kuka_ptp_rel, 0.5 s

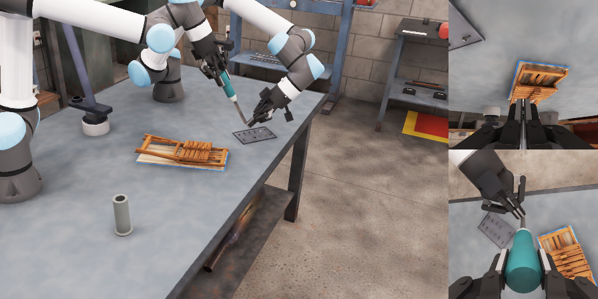R joints 38 11 97 135 93 40, 504 79 294, 39 23 -89, -1 -97 -25, 34. L joints 5 36 75 74 66 29, 600 136 132, -58 -35 -73, 52 -85 -1, 2. Camera 1077 -1069 772, -38 78 -51, 89 45 3

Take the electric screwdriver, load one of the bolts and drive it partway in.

R: PTP_REL {A1 -0.01, A2 0.03, A3 -0.07, A4 -0.11, A5 0.02, A6 -0.22}
R: GRIP(0.0)
L: PTP_REL {A1 0.02, A2 -0.03, A3 0.11, A4 0.18, A5 0.05, A6 0.04}
L: GRIP(16.6)
